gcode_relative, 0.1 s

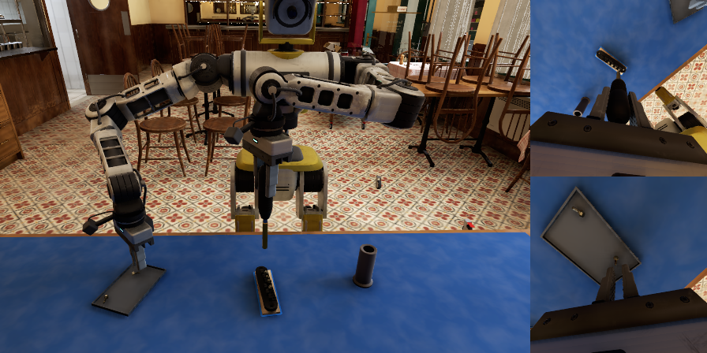R 369 -374 33, 0 0 -100, -74 -67 0, 13. L 411 -68 263, 0 0 -100, -86 -50 0, 31. Base. Camera 1024 -98 588, -90 4 -44, 4 100 2

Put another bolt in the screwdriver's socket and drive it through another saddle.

T1 G91 G1 X0.9 Y-0.5 Z-1.5
T2 G91 G1 X0.0 Y0.0 Z0.0 A0.0 B0.0 C0.0 S0.0
